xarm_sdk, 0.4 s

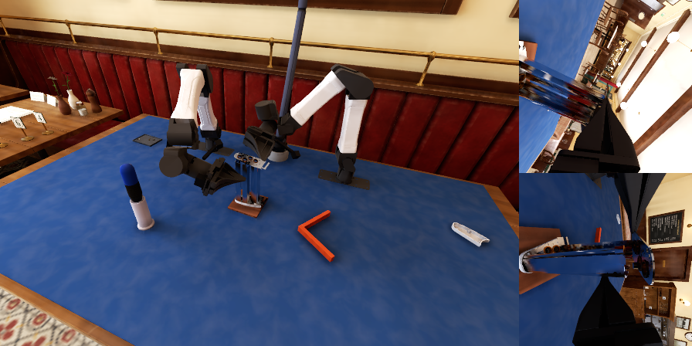R 384 -5 136, -15 93 -35, -5 34 94, 0. L 315 39 176, 100 1 -7, 7 27 96, 0. Camera 900 226 560, -77 -26 -58, -35 94 4
right.set_servo_cartesian([383.6, -5.0, 136.1, 110.2, -0.1, -170.8])
right.set_gripper_position(0)
left.set_servo_cartesian([315.0, 38.8, 176.1, 94.3, 15.3, 91.9])
left.set_gripper_position(4)

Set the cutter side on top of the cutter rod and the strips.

right.set_servo_cartesian([383.7, -4.9, 135.9, 110.2, -0.1, -170.8])
left.set_servo_cartesian([310.7, 38.5, 175.9, 94.2, 15.4, 92.0])
left.set_gripper_position(0)
